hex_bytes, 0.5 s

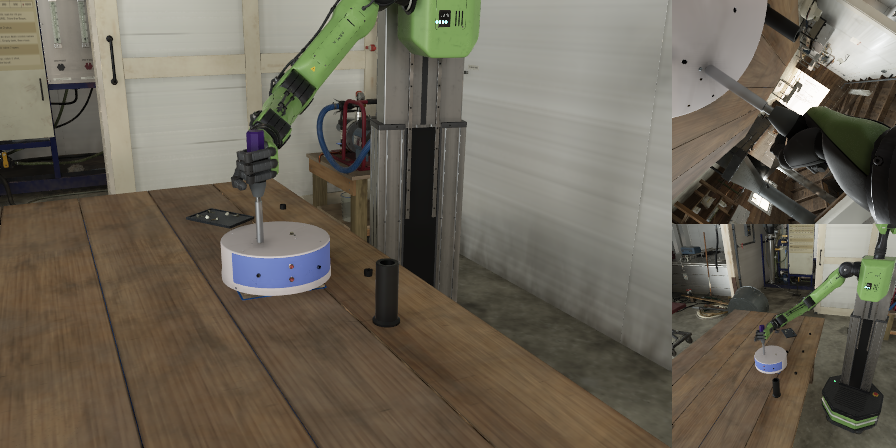R -190 273 1127, -68 10 -73, 74 9 -67, 0, tips 35 64 103, 20 37 69, 5 36 69, -9 33 64. Base. Camera 508, 0 31 95, 100 1 0

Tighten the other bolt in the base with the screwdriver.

80A8067FC800800800FEF80080080080B8017F4800800800800800800800800800
